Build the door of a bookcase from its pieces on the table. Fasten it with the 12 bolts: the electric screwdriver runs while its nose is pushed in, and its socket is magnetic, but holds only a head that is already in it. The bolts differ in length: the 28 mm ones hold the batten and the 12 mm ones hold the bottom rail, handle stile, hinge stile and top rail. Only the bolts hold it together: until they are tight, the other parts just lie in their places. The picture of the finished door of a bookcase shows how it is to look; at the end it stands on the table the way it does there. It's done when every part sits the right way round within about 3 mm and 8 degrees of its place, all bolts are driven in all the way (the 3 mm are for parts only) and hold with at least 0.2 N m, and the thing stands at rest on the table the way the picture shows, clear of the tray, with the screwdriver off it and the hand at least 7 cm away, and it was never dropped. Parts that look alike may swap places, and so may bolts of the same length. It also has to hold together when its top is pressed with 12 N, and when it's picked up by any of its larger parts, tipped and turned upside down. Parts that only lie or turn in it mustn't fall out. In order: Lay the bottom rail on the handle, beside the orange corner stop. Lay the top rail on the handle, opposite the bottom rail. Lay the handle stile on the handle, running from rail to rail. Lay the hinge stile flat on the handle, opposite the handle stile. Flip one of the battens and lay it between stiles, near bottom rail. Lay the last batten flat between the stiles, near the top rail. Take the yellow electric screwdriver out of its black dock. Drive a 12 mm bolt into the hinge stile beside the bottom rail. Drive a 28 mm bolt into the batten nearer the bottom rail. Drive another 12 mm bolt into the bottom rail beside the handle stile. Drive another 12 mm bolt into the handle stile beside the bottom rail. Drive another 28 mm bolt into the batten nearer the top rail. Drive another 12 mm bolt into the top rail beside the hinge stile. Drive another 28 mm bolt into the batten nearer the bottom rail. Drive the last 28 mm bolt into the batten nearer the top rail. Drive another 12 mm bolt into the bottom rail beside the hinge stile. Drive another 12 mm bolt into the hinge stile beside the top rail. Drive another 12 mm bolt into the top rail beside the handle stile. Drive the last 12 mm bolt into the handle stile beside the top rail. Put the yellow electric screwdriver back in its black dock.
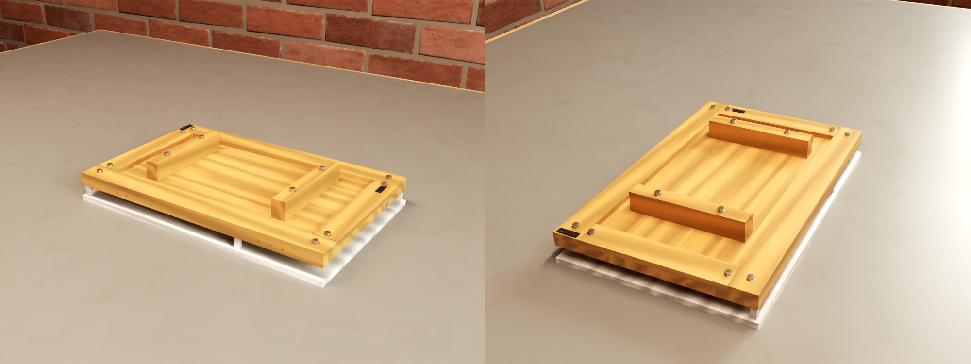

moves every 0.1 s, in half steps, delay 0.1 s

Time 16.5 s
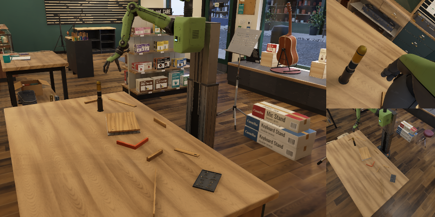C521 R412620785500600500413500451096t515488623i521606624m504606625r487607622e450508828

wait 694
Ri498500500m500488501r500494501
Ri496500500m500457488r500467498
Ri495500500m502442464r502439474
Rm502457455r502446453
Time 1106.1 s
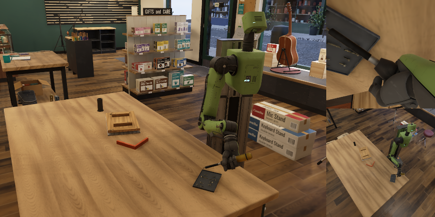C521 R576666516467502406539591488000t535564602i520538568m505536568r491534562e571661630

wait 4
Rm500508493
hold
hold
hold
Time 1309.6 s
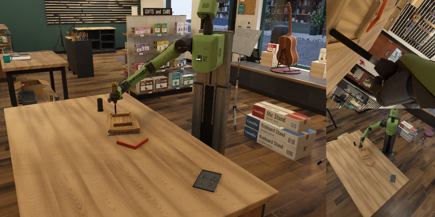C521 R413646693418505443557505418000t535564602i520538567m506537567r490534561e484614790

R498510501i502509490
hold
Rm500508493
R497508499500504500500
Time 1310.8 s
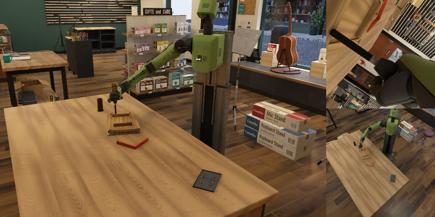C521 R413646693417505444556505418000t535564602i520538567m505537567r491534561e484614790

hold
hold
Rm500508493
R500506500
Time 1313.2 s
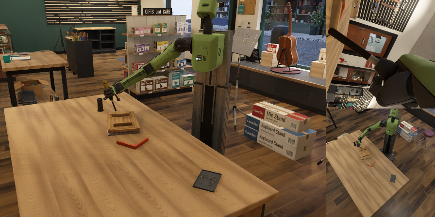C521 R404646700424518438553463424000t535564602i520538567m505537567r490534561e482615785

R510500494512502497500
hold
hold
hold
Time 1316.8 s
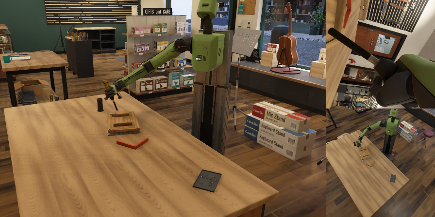C521 R406646699423524441552469420000t535564602i520538567m505537567r490534560e481612788

hold
hold
hold
hold
Ri501509490
hold
hold
hold
Rr500508494
Ri500509490
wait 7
Rr499508494
hold
Ri501509491
hold
hold
hold
hold
hold
hold
Ri502508490
hold
hold
hold
hold
Ri501508490r499507493
hold
hold
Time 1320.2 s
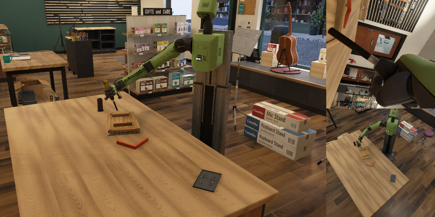C521 R406646699423524441552469420000t535564602i521538567m506537567r490534561e481612788

hold
Ri500509490
hold
hold
hold
Rr500508494
hold
hold
hold
hold
hold
hold
hold
Ri501508490
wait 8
Rm500507493
hold
hold
hold
hold
hold
hold
Rr499507493
hold
Rm500508494
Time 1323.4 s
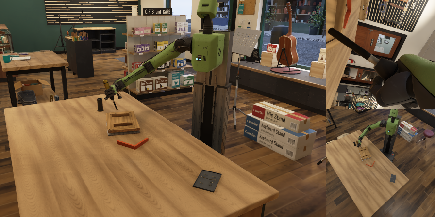C521 R406646699423524441552469420000t535564602i520538567m506537567r490534560e481612788

hold
hold
hold
Rr499508494
Ri502509490
hold
hold
hold
Ri501509491
hold
hold
hold
Rm499508493r500508494
Ri500509490
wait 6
Rm500508493
Ri501508490
Rr499507493
hold
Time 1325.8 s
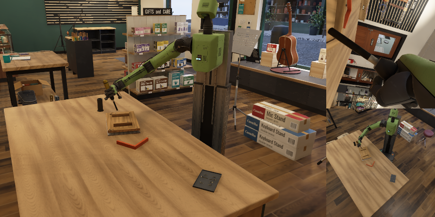C521 R406646699423524441552469420000t535564602i520538567m505537567r491534561e481612788

hold
Rm501508494
hold
hold
hold
hold
hold
hold
Rm499508494
Ri501509490
hold
Rr500508494
hold
hold
hold
Rm500508493
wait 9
Rr499507493
hold
hold
Ri502509490
hold
Rr499508494
hold
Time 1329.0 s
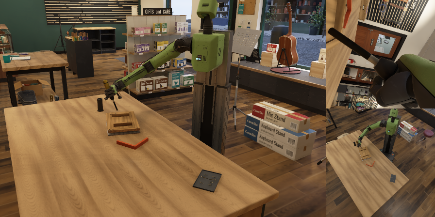C521 R406646699423524441552469420000t535564602i521538567m505537567r490534561e481612788

hold
hold
hold
Ri501509491
hold
hold
Ri500509490
hold
hold
Rm501508494
hold
hold
hold
Rr500508494
Rm500508493
Ri501508490
Rm499508493
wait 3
Rr499507493
hold
hold
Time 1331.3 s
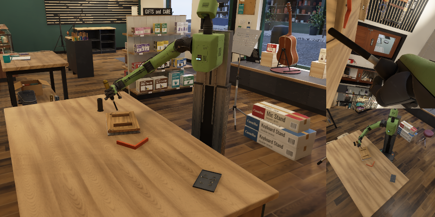C521 R406646699423524441552469420000t535564602i520538567m505537567r490534561e481612788

hold
hold
hold
hold
hold
hold
Ri502509490
Rm500508494
Rr500508494
hold
hold
Ri501509490
hold
hold
hold
Ri500509490
hold
hold
hold
hold
hold
Rr499508493
hold
hold
hold
hold
Rm500508493
Ri501509490
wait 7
Ri502508490
hold
hold
hold
Rr499508494
hold
Ri501509490
hold
Ri500509490
hold
hold
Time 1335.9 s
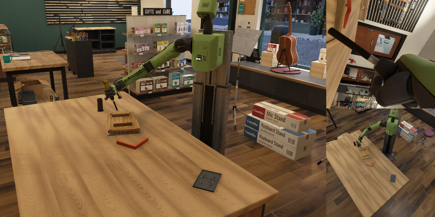C521 R406646699423524441552469420000t535564602i520538567m505537567r490534561e481612788

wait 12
Ri501509491m500508494
hold
hold
hold
hold
hold
hold
Ri502508490r500507493
hold
hold
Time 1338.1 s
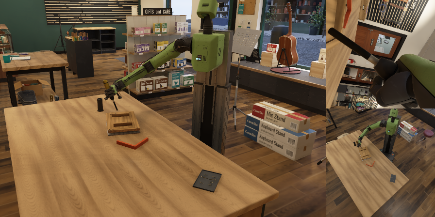C521 R406646699423524441552469420000t535564602i520538567m506537567r491534561e481612788

hold
hold
Ri501508490m500508493
hold
hold
Ri500509490
Rr499508494
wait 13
Rm499508494
hold
hold
hold
hold
hold
Ri501508490
Rm500508493
hold
hold
hold
hold
hold
Rm501508493
hold
hold
hold
hold
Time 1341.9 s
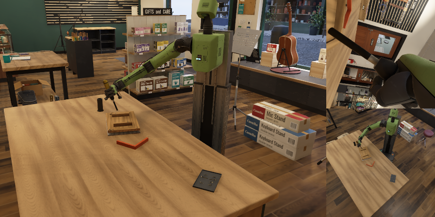C521 R406646699423524441552469420000t535564602i520538567m505537567r490534561e481612788

hold
hold
Rm499508493
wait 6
Rm500508494
hold
hold
hold
R502490499
R502476499e500478500
R503460501e500462500
R503448501e500448500
R503438501e500440500
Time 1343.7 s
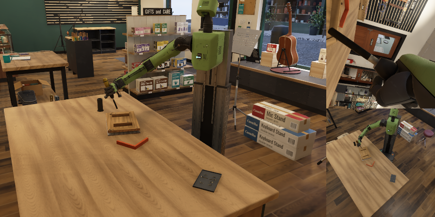C521 R406641699423524441552468420000t535564602i520538567m505537567r490534561e481608788

R503434501e502434499
R503432501e504432498
R503436503500502500500r500507493e507434497
R503444503e510440494
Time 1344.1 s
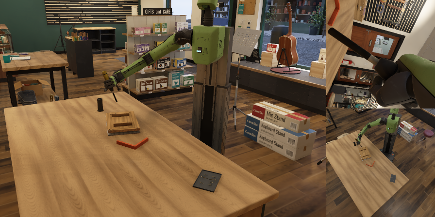C521 R406629698424525440553469421000t535564602i520538567m505537567r490534561e480595789

R506456504e512452493
R505470502e512466493
Rm501508493
hold
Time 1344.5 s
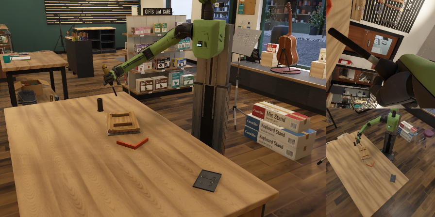C521 R406620699424524440553469421000t535564602i520538567m505537567r491534561e481586789

hold
hold
hold
Rm499508493
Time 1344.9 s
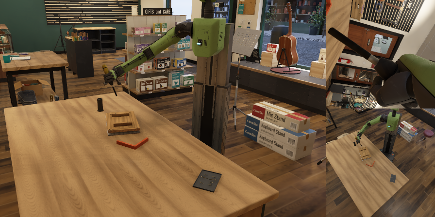C521 R406620699424524440552469421000t535564602i520538567m506537567r491534560e481586788

R503498501r499508494
R503504507508500499500
R507512517515500500500
R515520526524498501500
R520526533531498502500
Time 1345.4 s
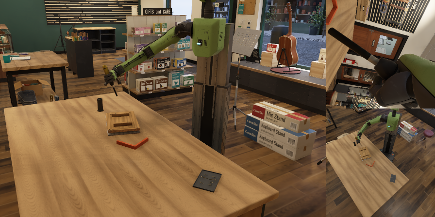C521 R407622701423528442552474419000t535564602i520538567m505537567r491534561e481584790

R524530538536496503500m500508494
R526534537536496503500
R526536537536496504500
R520526528529498503500
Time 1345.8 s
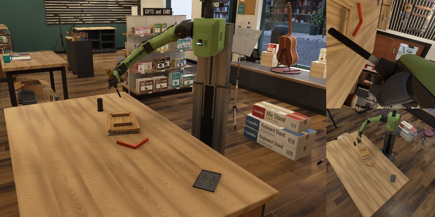C521 R411629709423539449554496416000t535564602i520538567m505537567r491534561e479575797

R512510514
hold
R502498499
hold
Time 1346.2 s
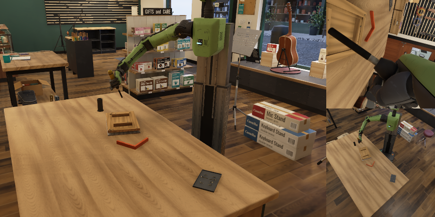C521 R413632712423542452555505417000t535564602i520538567m505537567r491534561e478570799

hold
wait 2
R505504507506498500500
R511514517518496501500
R517520525524496501500
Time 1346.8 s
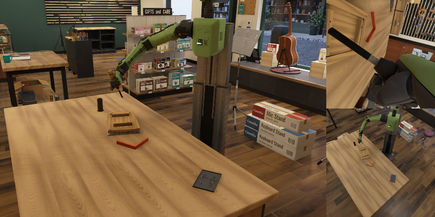C521 R414633713423544453556508417000t535564602i520538567m505537567r491534561e478569799

R520522527526496500500
R524524531529496503500
R526532537535496505500i501509491
R525532535533496506500
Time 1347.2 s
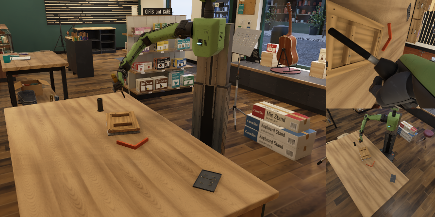C521 R418639719423550460558526422000t535564602i520538567m505537567r491534561e475561800

R521526530528498506500
R517520525524500505500
R516518524521500504500
R522524532522500506500
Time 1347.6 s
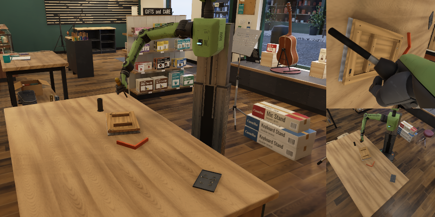C521 R422644726421553469556543429000t535564602i520538567m505537567r491534561e473555799

R530534546528498510500
R536540561533496512500i501508490
R541542569535496512500
R545540572533496508500m500507493
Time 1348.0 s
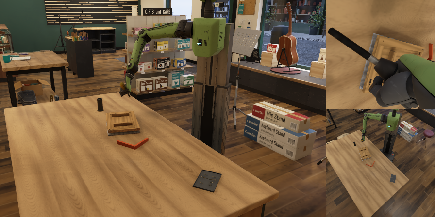C521 R428651737417552478553561441000t535564602i520538567m505537567r491534561e473554800

R550540575533496506500
R552536574530494505500
R550530570528494504500
R544522560522496502500
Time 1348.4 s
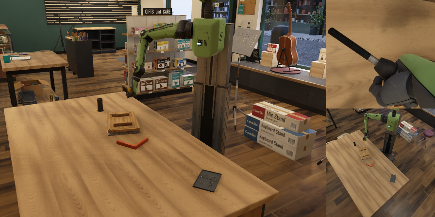C521 R438660752415551486552575459000t535564602i520538567m505537567r491534561e477555804

R534514546518498501500
R521508530
R509502511504500498500
R503500503
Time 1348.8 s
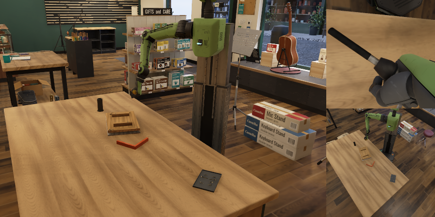C521 R443663761414550490551580468000t535564602i520538567m505537567r491534561e480557808

hold
hold
hold
R501498497 B500500502
R500496494500498500500 B500500508
